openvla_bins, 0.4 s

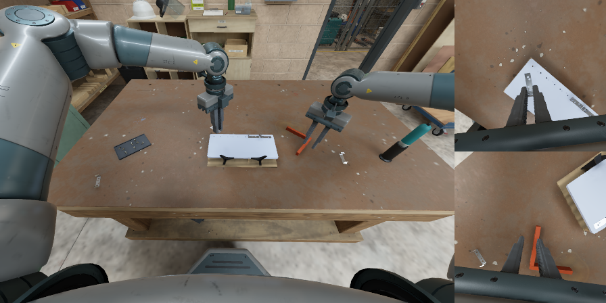R 355 -37 659, -2 64 77, -73 -54 43, 28. L -39 -94 633, 0 64 77, 68 -56 47, 13. Base. Camera 558, 0 -64 -77

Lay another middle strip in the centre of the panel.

194 145 120 128 92 83 56 133 122 157 128 62 48 19 128 128 128
